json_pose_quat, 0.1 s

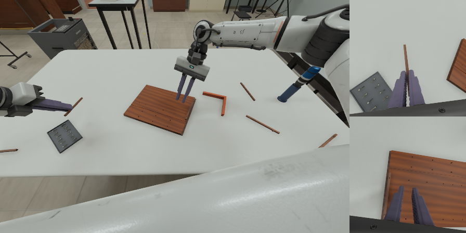R 506 -123 93, -19 32 -93, 58 80 15, 20. L 536 363 112, 46 -24 -85, 11 -94 32, 7. Base. Head -12 55. Camera 140 -15 491, 56 -12 -82, -21 -98 0
{"right": {"position": [0.506, -0.123, 0.093], "rotation": [0.143, -0.292, -0.937, -0.127], "gripper": 0.020}, "left": {"position": [0.536, 0.363, 0.112], "rotation": [0.145, 0.959, 0.090, 0.227], "gripper": 0.007}, "base": [0.000, 0.000, 0.000], "head": [-0.209, 0.962]}

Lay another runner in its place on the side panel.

{"right": {"position": [0.507, -0.085, 0.105], "rotation": [0.128, -0.301, -0.927, -0.182], "gripper": 0.024}, "left": {"position": [0.524, 0.310, 0.119], "rotation": [0.198, 0.959, 0.063, 0.193], "gripper": 0.000}, "head": [-0.208, 0.961]}
